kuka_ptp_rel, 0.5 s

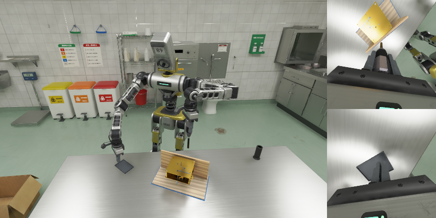R joints 55 15 -64 52 51 -79 66, 548 -150 810, 4 -3 -100, -55 -83 0, 3. L joints 106 61 -95 103 99 -97 -9, 431 300 1114, 0 0 -100, -77 -64 0, 33. Torso joints 489. Base. Camera 1246 515 1650, -81 -37 -44, -42 91 0

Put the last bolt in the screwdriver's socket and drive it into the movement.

R: PTP_REL {A1 -8.24, A2 4.71, A3 9.13, A4 11.33, A5 6.96, A6 3.35, A7 11.14}
R: GRIP(5.4)
L: PTP_REL {A1 -0.98, A2 -5.53, A3 1.51, A4 1.99, A5 1.96, A6 2.38, A7 18.56}
L: GRIP(22.7)
